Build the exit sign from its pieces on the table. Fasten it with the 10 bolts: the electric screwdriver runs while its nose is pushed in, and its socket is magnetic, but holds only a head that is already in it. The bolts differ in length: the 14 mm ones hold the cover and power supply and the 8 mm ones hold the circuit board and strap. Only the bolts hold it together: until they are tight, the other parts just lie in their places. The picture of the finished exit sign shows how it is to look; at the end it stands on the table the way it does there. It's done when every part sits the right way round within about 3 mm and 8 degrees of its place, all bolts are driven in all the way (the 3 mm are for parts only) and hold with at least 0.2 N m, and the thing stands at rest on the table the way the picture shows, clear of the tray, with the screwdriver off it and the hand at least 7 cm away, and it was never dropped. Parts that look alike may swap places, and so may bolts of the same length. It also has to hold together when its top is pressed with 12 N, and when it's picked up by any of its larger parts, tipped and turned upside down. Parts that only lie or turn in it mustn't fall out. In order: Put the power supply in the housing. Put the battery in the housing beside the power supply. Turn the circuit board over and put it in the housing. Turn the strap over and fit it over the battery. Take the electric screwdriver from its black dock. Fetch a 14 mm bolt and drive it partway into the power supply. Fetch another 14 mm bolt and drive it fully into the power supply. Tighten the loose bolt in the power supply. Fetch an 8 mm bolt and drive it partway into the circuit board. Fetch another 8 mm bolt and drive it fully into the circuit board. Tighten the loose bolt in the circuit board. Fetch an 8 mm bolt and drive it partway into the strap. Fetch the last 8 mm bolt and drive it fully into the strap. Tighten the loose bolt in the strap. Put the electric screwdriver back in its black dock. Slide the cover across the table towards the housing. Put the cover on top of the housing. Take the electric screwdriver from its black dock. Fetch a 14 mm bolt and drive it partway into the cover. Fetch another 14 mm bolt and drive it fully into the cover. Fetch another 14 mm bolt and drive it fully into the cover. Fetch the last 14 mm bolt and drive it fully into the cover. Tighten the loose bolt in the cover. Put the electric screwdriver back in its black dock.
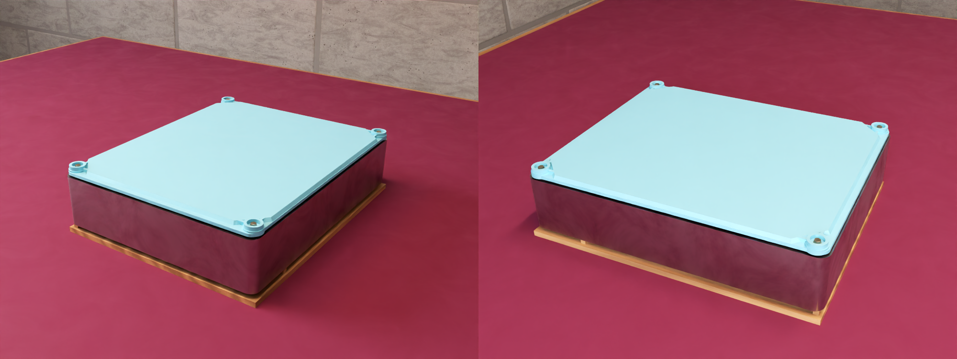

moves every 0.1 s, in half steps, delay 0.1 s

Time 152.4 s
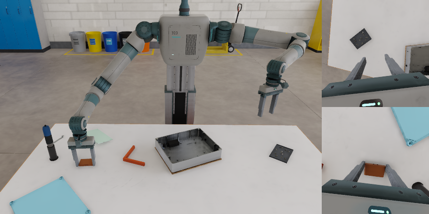C527 R395725509501600501400501495080e408641591 L643664540500600500409500459072e698580603

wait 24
R500478503
R506452503
R530428510499498499500
R560418519500494500500e485502530
R586422529500492500500
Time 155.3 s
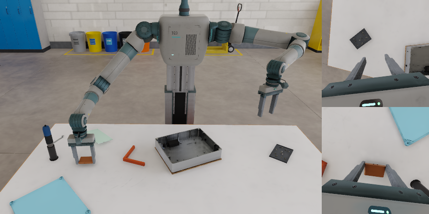C527 R397719509500600500400500495080e406640593 L643664540500600500409500459072e698580603

R599424530500492500500
R603428532501492499500
R605428533501492499500
R606436535501492499500e493494501
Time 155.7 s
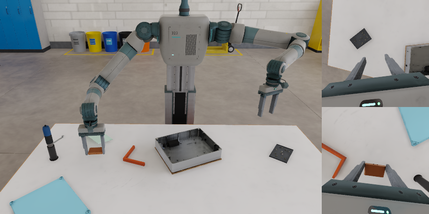C527 R412707514500600500400500490080e404641599 L643664540500600500409500458072e698580603

R608446533501492499500e484480493
R613464536501492499500
R620482537501492499500e506498486
R625496542501492499500e513504482
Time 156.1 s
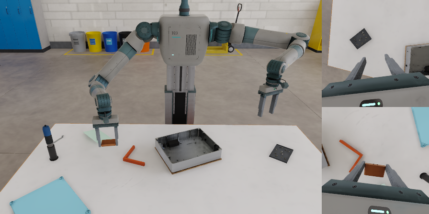C527 R430698519499600500401499486080e402640599 L643664540500600500409500459072e698580603

R623500540501492499500e515504476
R623498540501492499500e518502470
R623496540500492497500e524504464
R623494540500492497500e527502459
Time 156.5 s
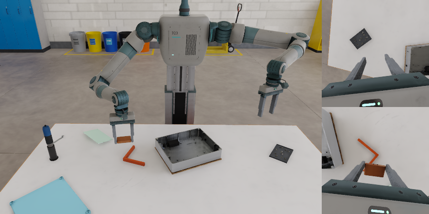C527 R450698526499600500402499481080e404641597 L643664540500600500409500459072e698580603

R625492539501492499500e529498447
R625492539501492499500e536496440
R625492539501492499500e543500436
R625494539501492499500e552504439
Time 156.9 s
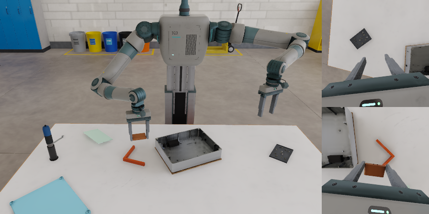C527 R471697532500600500403500477080e409641589 L643664540500600500409500459072e698580603

R623496537501492499500e559504435
R623498537501492499500e563498430
R622498539501492499500e567496429
R620498540501492499500e573494429
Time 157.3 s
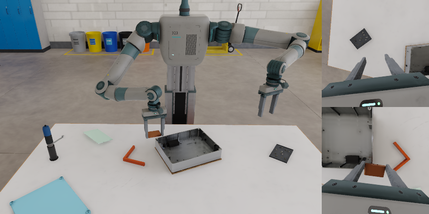C527 R492697539500600500404500472080e419642579 L643664540500600500409500459072e698580603

R619498542501492499500e580498433
R618498543501492499500e586496436
R615496543500492500500e591496439
R616496542500492500500e597490438
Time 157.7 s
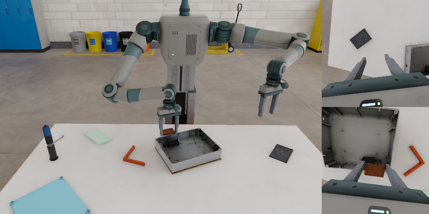C527 R513698545500600501405500468080e432641567 L643664540500600500409500459072e698580603

R616496539500492500500
R609496535e600490450
R596498530501494499500e589486456
R567502521
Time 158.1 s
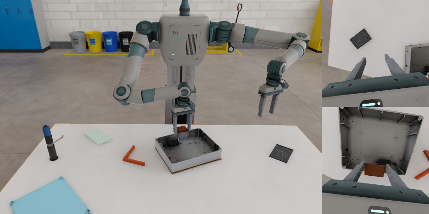C527 R533698552499600501407500464080e449641558 L643664540500600500409500459072e698580603

R538508512
R516508507
R504506504
R500502503
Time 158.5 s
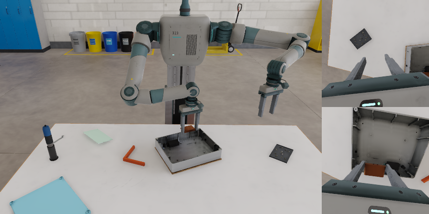C527 R542699554500600501407500462080e457640555 L643664540500600500409500459072e698580603

hold
hold
hold
hold
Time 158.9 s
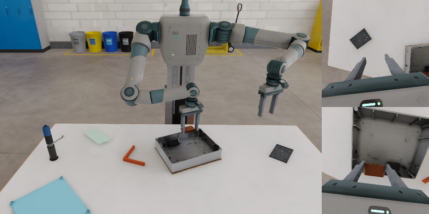C527 R542700554500600501407500462080e457640555 L643664540500600500409500459072e698580603

hold
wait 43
R499508501
R499528504
R499552504
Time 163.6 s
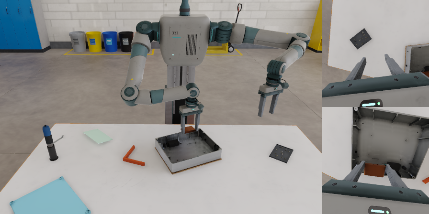C527 R542701554500600501407500462080e457640555 L643664540500600500409500459072e698580603

R499568504
R499572501
R499564501
R497548503
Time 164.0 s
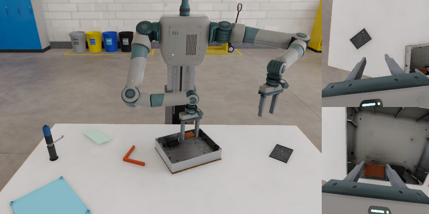C527 R542713554500600501407500462080e457644559 L643664540500600500409500459072e698580603

R497532503
R499518501
R499510501
hold
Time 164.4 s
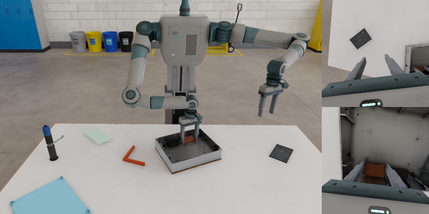C527 R542719554500600501407500462080e457646561 L643664540500600500409500459072e698580603

hold
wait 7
R497500503
R497502503
R499504504
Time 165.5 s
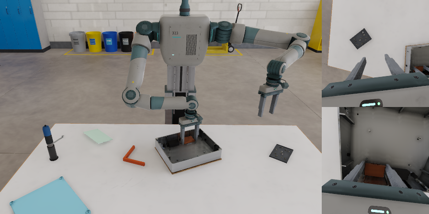C527 R542719554500600501407500462080e458646561 L643664540500600500409500459072e698580603

R499504504
hold
R497500503
R497500503
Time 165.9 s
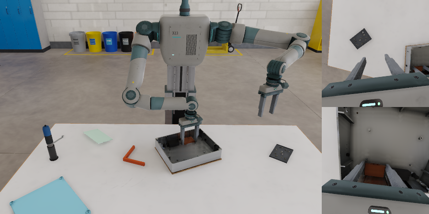C527 R542721554500600501407500462080e458647562 L643664540500600500409500459072e698580603

R497500503
R497500503
R499500501
R499500501
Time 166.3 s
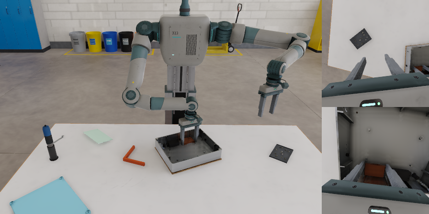C527 R542721554500600501407500462080e458647562 L643664540500600500409500459072e698580603

R499496501
hold
hold
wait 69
R497498503500500500514
